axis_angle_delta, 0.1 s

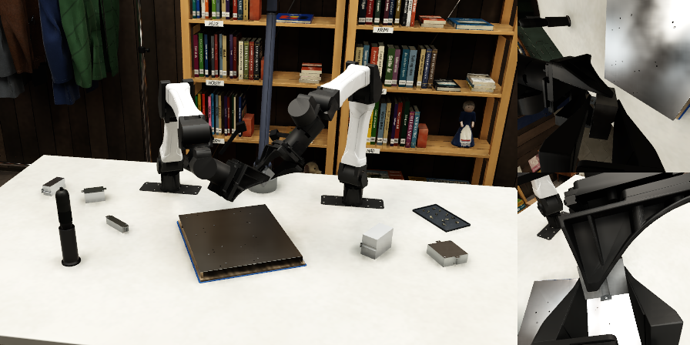R 378 45 212, -27 81 -52, 87 44 24, 53. L 365 45 210, 48 -58 -66, -13 69 -71, 36. Camera 1689 208 791, -91 -12 -40, -14 99 2

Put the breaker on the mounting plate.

right position: 0.0 0.0 0.0; gripper: 4.3
left position: 0.0 0.0 -0.1; gripper: 1.4
